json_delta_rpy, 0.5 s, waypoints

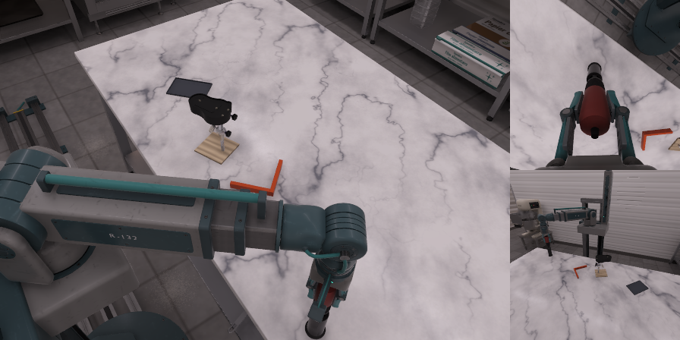R 444 -343 188, -1 -1 -100, -55 83 0, 37. Base. Camera 136 -548 972, 37 54 -76, 82 -57 0

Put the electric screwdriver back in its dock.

{"arm": {"position": {"x": 0.0, "y": 0.0, "z": -12.9}, "grip": 0.00}, "base": {"forward": 0.0, "left": 0.1, "turn_left": 0.0}}
